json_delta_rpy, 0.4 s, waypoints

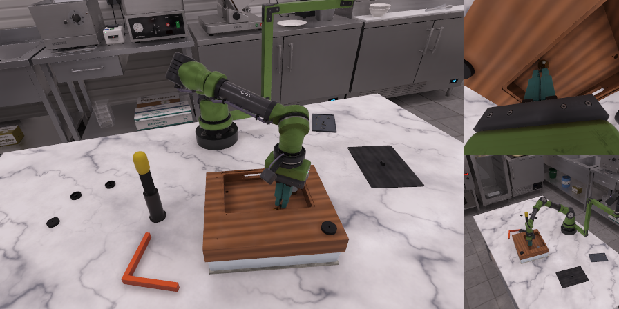R 488 81 96, 1 -6 -100, -65 -76 4, 6. Camera 941 -127 592, -80 16 -58, 23 97 -5

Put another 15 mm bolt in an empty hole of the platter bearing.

{"arm": {"position": {"x": 0.3, "y": 0.7, "z": -4.5}, "rotation": {"roll": -0.1, "pitch": -0.1, "yaw": 0.0}, "grip": 0.04}}
